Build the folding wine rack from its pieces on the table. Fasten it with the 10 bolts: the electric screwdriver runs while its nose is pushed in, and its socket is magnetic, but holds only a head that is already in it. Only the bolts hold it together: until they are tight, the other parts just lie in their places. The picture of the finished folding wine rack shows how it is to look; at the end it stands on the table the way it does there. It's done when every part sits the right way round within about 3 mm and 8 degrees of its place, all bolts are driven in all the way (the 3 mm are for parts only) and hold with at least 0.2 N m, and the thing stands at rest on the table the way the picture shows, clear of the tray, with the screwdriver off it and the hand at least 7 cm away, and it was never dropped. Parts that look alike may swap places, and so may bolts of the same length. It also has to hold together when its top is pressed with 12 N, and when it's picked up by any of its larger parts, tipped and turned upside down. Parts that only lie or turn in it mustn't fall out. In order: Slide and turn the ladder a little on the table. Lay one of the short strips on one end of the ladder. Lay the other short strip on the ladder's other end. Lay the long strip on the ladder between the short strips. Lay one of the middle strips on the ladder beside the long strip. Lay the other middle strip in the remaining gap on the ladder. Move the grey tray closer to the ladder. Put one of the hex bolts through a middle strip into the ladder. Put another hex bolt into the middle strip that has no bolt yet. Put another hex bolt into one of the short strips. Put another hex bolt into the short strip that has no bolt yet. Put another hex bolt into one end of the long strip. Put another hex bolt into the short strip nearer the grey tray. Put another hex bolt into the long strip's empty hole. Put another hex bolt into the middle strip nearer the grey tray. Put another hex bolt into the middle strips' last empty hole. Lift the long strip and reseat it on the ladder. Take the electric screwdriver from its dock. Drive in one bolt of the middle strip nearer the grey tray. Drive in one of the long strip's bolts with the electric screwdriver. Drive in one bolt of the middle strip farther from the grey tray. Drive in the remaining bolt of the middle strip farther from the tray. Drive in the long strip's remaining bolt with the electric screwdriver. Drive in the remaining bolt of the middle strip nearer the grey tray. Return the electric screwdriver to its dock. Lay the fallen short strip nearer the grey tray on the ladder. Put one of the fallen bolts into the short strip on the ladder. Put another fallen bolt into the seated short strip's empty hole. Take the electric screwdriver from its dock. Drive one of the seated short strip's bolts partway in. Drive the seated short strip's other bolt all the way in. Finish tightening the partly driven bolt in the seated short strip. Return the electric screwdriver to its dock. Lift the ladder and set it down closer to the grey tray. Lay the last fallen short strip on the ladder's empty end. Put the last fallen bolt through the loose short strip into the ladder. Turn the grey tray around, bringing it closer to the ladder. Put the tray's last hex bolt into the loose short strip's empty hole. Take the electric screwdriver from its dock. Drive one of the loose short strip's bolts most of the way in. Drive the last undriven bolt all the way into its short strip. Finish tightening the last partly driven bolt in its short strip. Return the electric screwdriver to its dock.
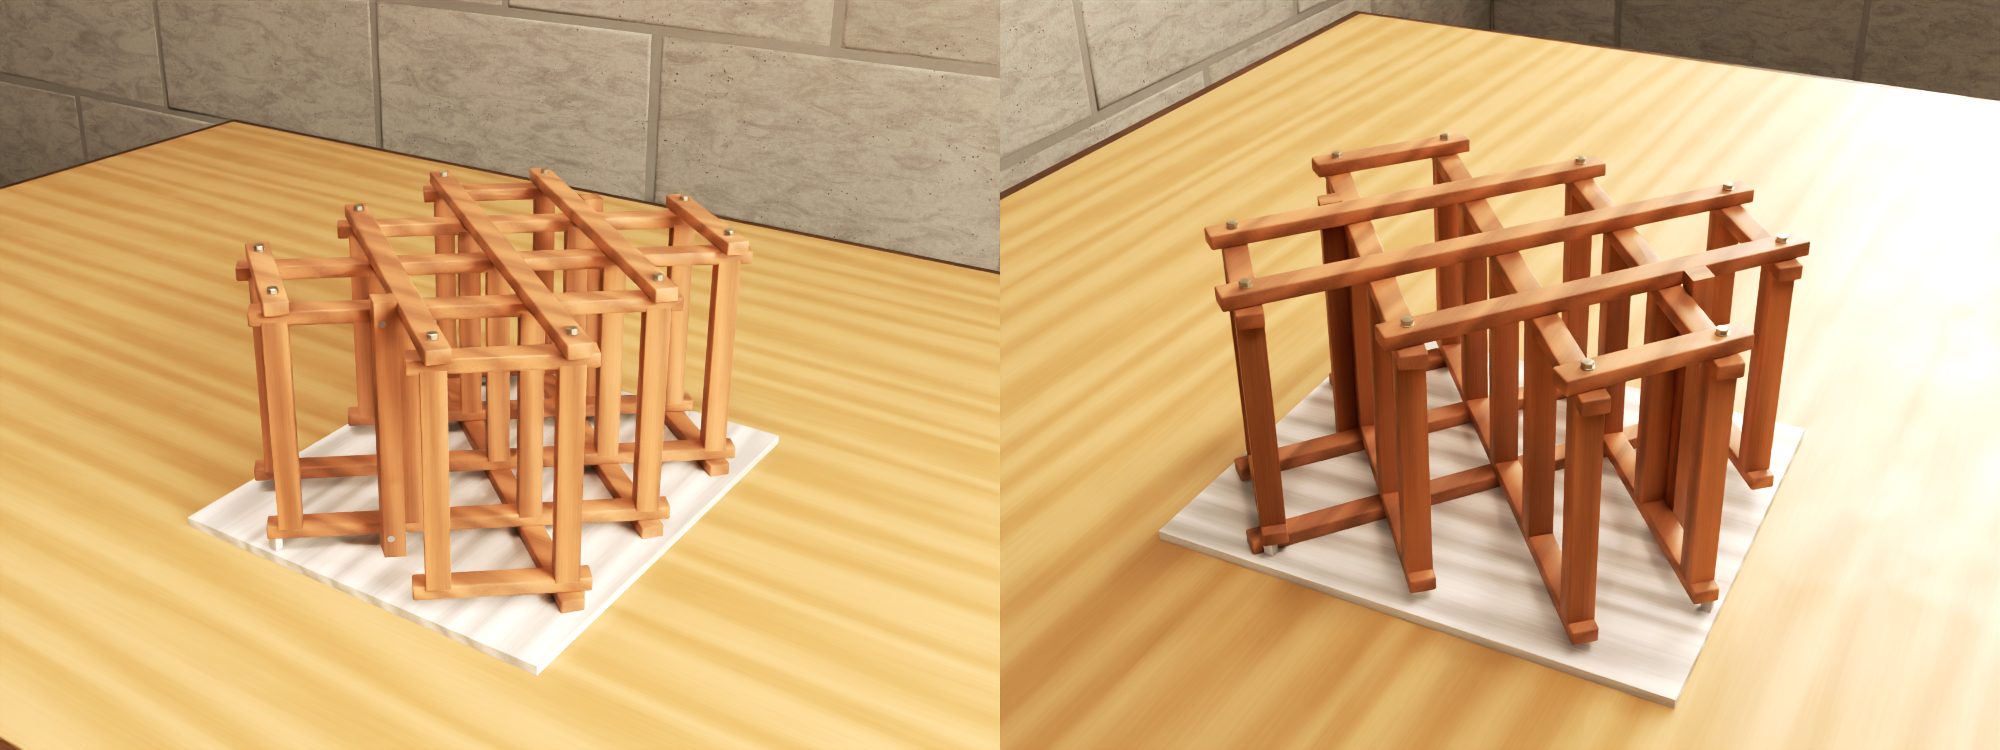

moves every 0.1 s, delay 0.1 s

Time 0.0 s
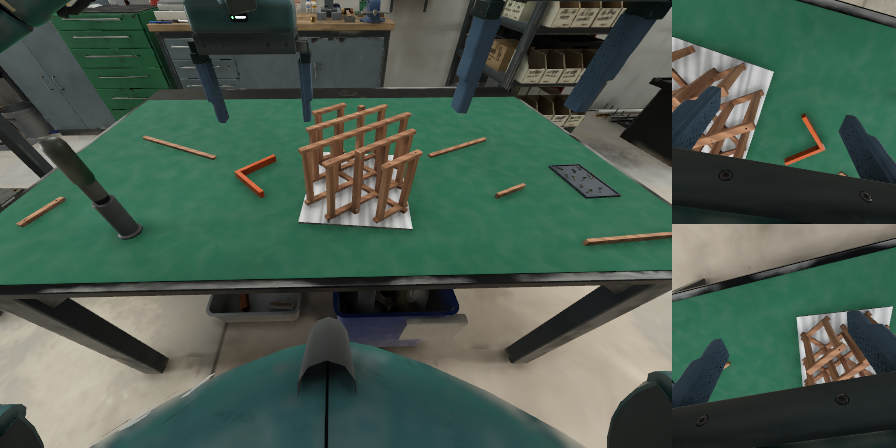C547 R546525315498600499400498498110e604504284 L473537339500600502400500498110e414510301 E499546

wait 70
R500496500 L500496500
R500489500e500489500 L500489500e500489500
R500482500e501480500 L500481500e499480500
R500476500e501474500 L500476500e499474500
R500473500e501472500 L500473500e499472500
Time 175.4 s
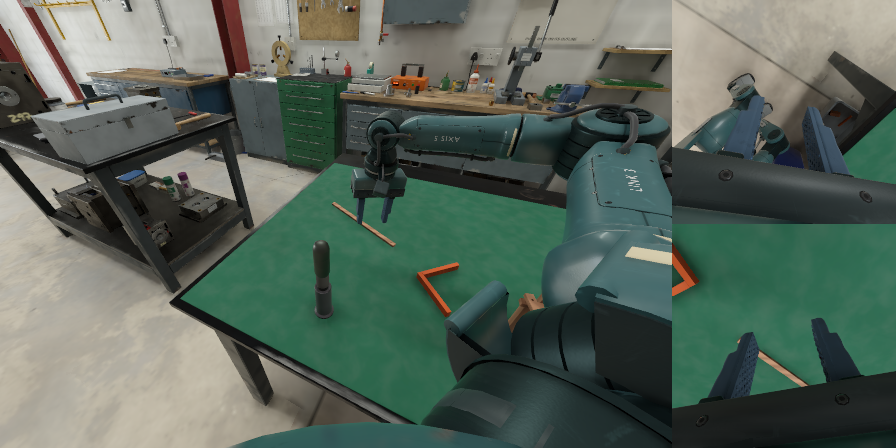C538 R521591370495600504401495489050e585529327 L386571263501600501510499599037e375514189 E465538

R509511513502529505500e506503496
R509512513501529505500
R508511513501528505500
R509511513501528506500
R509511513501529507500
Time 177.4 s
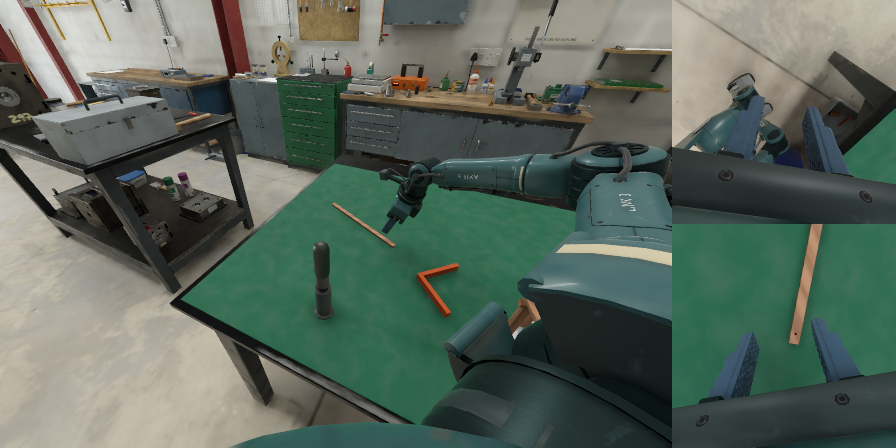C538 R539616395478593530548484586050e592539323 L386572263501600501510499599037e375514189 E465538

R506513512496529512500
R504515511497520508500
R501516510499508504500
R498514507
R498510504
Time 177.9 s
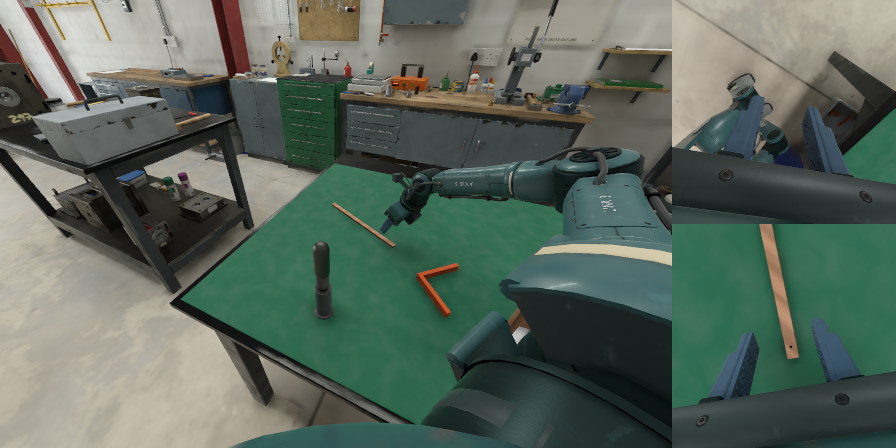C538 R541624402475591534579499562050e589541325 L386572263501600501510499599037e375514189 E465538

R499505502
hold
hold
hold
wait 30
R499500501500500500486
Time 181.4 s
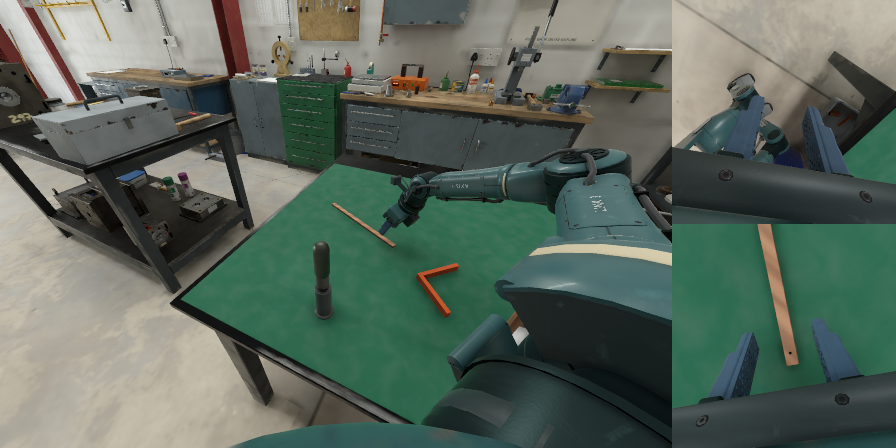C538 R540626402475591534578498562050e587542326 L386572263501600501510499599037e375514189 E465538

R497501503
R494502507
R489504512
R484506517
R481507522
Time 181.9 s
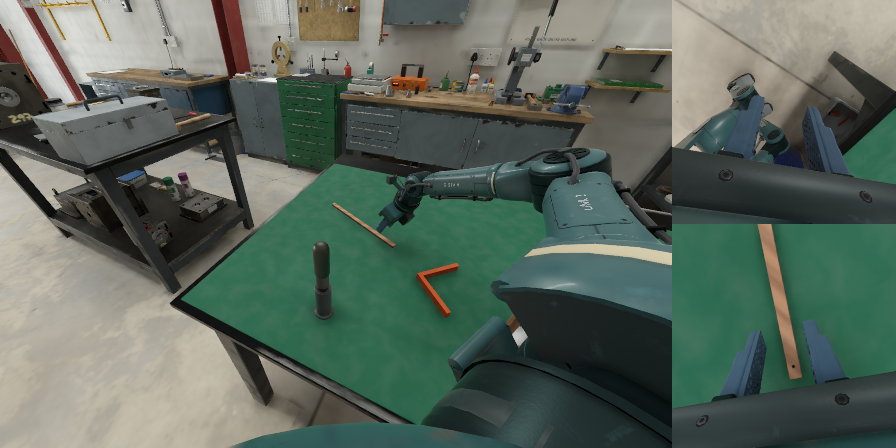C538 R537627406475591534578498562036e584543329 L386572263501600501510499599037e374514189 E465538

R481508523
R482508523
R485509519
R488512513
R493513507
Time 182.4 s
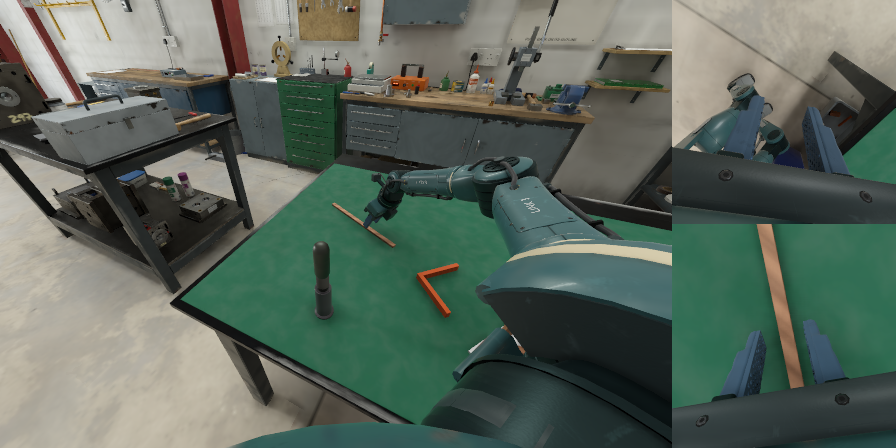C538 R528631417475591534578499562036e567549336 L386572263501600501510499599037e375514189 E465538

R498513503
R500511501
R500507500
R499504501
hold
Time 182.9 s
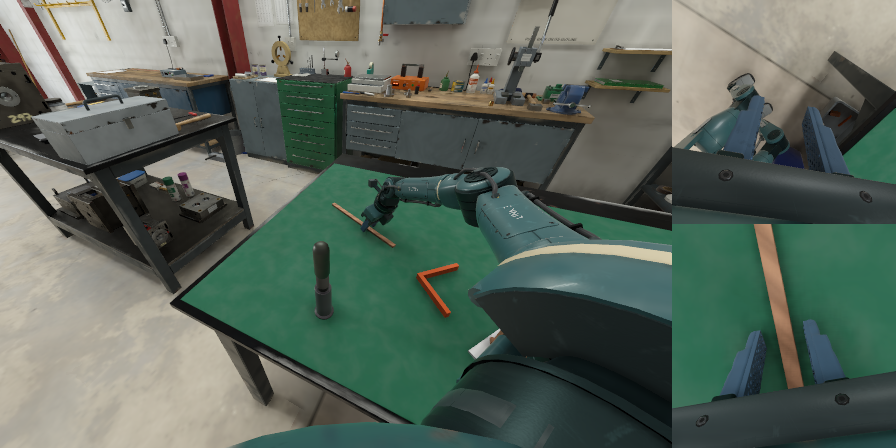C538 R527637419475591534578498562036e562554337 L386572263501600501510499599037e375514189 E465538

hold
hold
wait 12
R500500500500500500464
hold
hold
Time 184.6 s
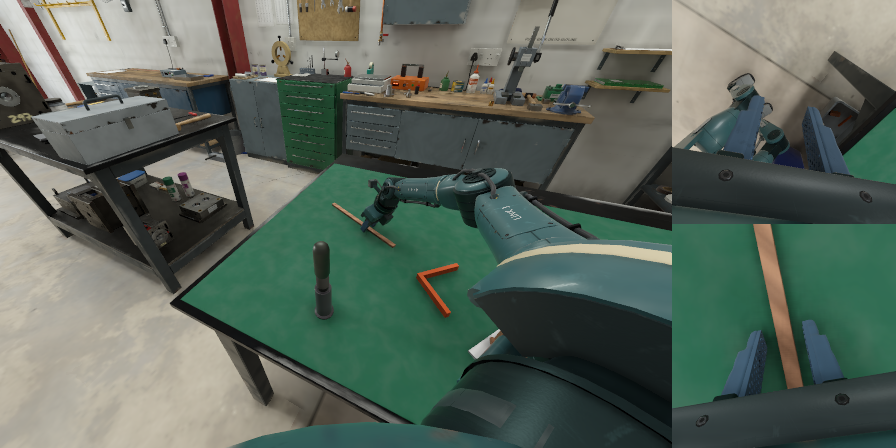C538 R527637419475591534578498562034e561555337 L386572263501600501510499599037e375514189 E465538

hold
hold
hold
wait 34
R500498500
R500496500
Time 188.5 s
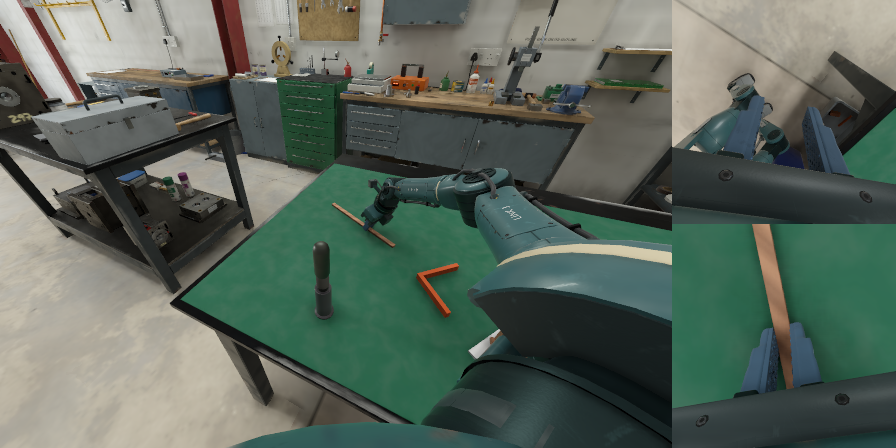C538 R527637419475591534578498562013e562555337 L386572263501600501510499599037e375514189 E465538

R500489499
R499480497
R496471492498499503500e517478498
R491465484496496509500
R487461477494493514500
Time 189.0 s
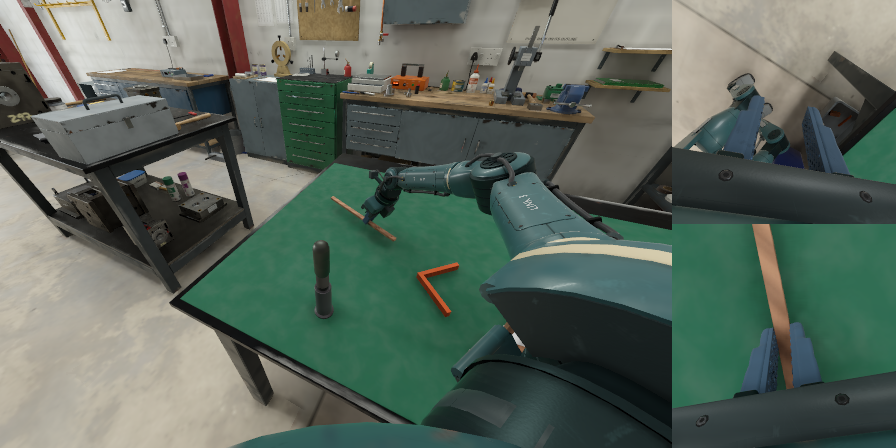C538 R526629417473590534578500562013e566548337 L386571263501600501510499599037e375514189 E465538

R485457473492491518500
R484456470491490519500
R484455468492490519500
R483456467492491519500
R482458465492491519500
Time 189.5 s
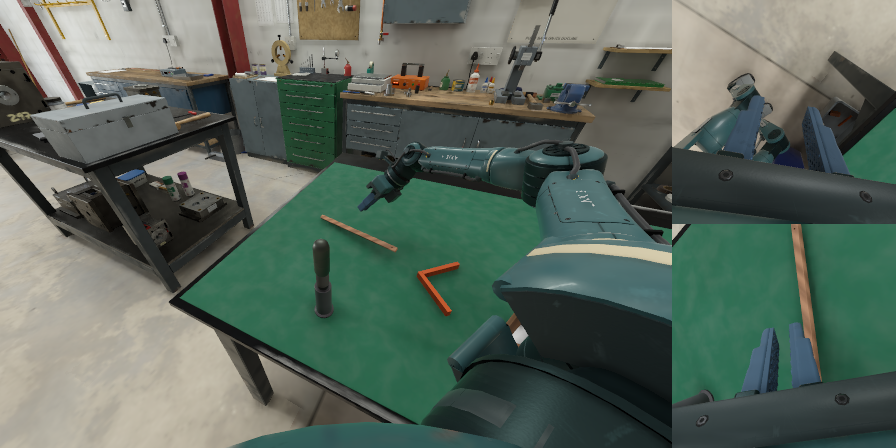C538 R518603401441579515562533572007e581542331 L386570263501600501510499599037e375513189 E465538

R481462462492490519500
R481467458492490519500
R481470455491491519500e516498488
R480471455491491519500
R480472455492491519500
